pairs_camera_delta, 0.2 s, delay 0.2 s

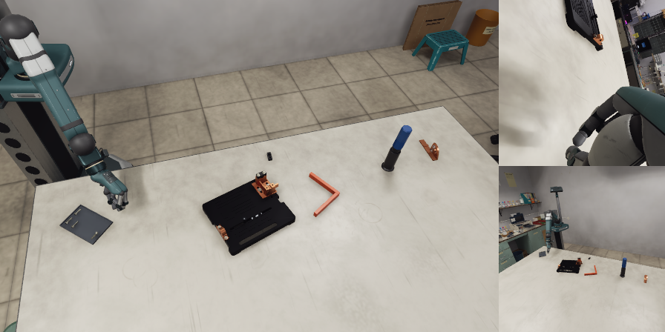R -443 141 1185, -14 88 45, 91 30 -29, 0, tips 18 38 119, 18 56 120, 6 45 62. Base. Camera 1047, 0 -65 -76

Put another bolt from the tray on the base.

position x=-76 y=+25 z=-9 rotation rx=+5.9 ry=+8.0 rz=+8.1 grip=+1 thumb thumb_x=+0 thumb_y=-1 thumb_z=+0 index index_x=+0 index_y=+1 index_z=+0 middle middle_x=+0 middle_y=+1 middle_z=+0 | base forward=+0 left=+0 turn_left=+0.0
